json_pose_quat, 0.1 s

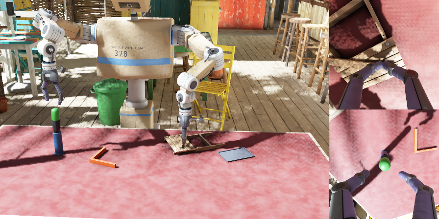R 473 -316 271, 0 0 -100, 50 87 0, 64, tips 0 -41 146, 0 40 146. L 408 280 47, 0 -1 -100, 100 -5 0, 0, tips 0 3 142, 0 -8 143. Base. Camera 1936 271 828, -93 -5 -37, -6 100 0
{"right": {"position": [0.473, -0.316, 0.271], "rotation": [0.001, 0.259, 0.966, -0.001], "gripper": 0.064, "thumb": [0.000, -0.041, 0.146], "index": [0.000, 0.040, 0.146]}, "left": {"position": [0.408, 0.280, 0.047], "rotation": [0.006, 0.724, 0.690, -0.002], "gripper": 0.000, "thumb": [0.000, 0.003, 0.142], "index": [0.000, -0.008, 0.143]}, "base": [0.000, 0.000, 0.000]}

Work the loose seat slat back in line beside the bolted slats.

{"right": {"position": [0.473, -0.315, 0.271], "index": [0.000, 0.041, 0.146]}, "left": {"position": [0.405, 0.282, 0.033], "rotation": [0.000, 0.723, 0.691, -0.001], "thumb": [0.000, -0.002, 0.141], "index": [0.000, 0.004, 0.140]}}
